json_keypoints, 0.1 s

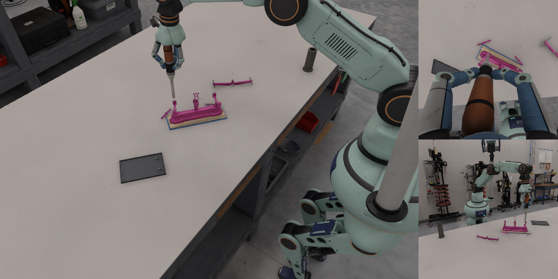R 643 131 237, 3 3 -100, -64 -76 -4, 21, tips 0 -26 145, 14 6 143, -14 7 143. Base. Camera -13 787 836, 42 -55 -73, -80 -60 -1
{"arm": {"points": [639.6, 127.5, 357.1, 656.7, 146.9, 238.1, 630.0, 115.3, 236.4], "thumb": [0.0, -25.8, 145.1], "index": [13.9, 6.3, 143.0], "middle": [-13.6, 6.5, 143.2]}, "base": [0.0, 0.0, 0.000]}

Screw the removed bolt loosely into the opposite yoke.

{"arm": {"points": [639.6, 127.5, 355.6, 652.0, 141.3, 236.3, 634.8, 120.9, 235.2], "thumb": [0.0, 4.3, 128.1], "index": [-7.2, -13.6, 124.0], "middle": [7.2, -11.5, 125.3]}}
